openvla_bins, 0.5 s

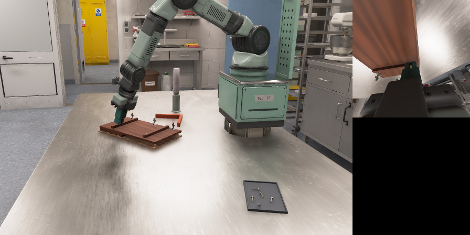R -232 11 1262, -32 81 49, -60 23 -77, 6. Camera 443, 0 -96 -29

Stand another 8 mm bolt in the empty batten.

125 133 133 129 129 131 9
